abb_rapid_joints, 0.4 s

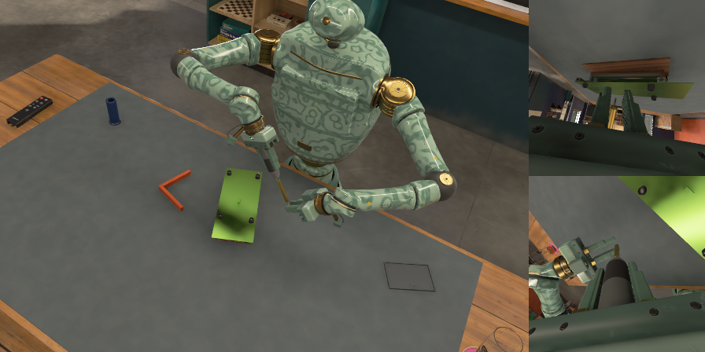R joints 101 31 -85 110 118 -73 113, 452 14 1020, 3 55 -83, -25 -80 -54, 33. L joints 71 52 -76 105 128 -63 139, 460 108 896, -6 -74 -67, 100 -9 1, 18. Torso joints 280. Base. Camera 1310 405 1930, -63 -30 -71, -51 85 9
T_ROB_R: MoveAbsJ [101.4,31.0,-85.2,110.2,118.1,-72.6,113.1], vmax, fine, tool0;
T_ROB_R: g_MoveTo 33.0;
T_ROB_L: MoveAbsJ [71.3,52.2,-75.6,105.4,127.7,-63.4,139.4], vmax, fine, tool0;
T_ROB_L: g_MoveTo 17.7;
Set_torso [279.7];
Set_base [0.0,0.0,0.0];

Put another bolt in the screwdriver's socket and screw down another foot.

T_ROB_R: MoveAbsJ [104.7,34.0,-84.9,111.7,123.6,-77.1,112.2], vmax, fine, tool0;
T_ROB_R: g_MoveTo 23.4;
T_ROB_L: MoveAbsJ [71.0,59.0,-75.9,105.8,128.5,-68.6,135.4], vmax, fine, tool0;
T_ROB_L: g_MoveTo 12.7;
